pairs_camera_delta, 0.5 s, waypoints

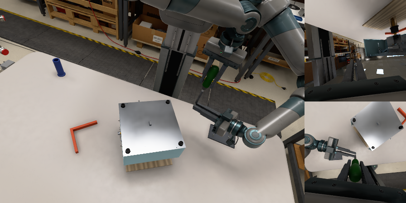R 223 -79 679, -13 61 78, -82 -51 26, 35. L 210 24 795, -72 -46 51, -69 50 -52, 11. Base. Camera 805, 13 -62 -77

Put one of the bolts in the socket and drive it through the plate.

R: position x=+1 y=-5 z=-6 grip=-10 | L: position x=+20 y=+14 z=-3 rotation rx=-1.2 ry=+0.4 rz=-0.4 | base forward=+0 left=+0 turn_left=+0.0
